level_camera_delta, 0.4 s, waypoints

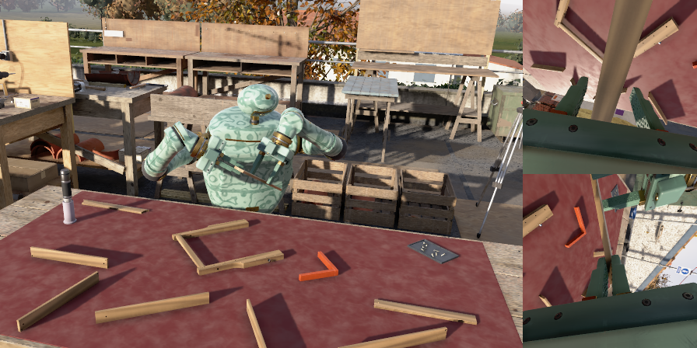R -56 494 1449, 88 47 2, 45 -85 27, 8. L 18 550 1544, -45 85 -28, 78 23 -57, 62. Base. Camera 826, 1 33 94, 100 -3 0

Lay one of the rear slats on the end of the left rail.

R500500500500500500492 L500500500500501500462
